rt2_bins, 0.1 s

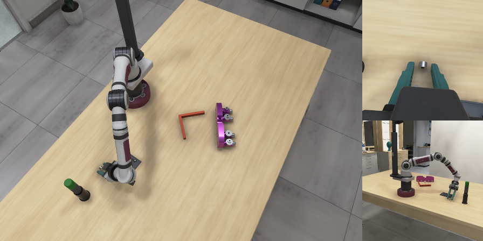R 118 -407 16, -70 0 -71, 0 100 0, 31. Camera 629 -577 1158, -25 43 -87, 86 51 0

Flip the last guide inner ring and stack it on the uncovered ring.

0 128 128 128 128 128 128 255
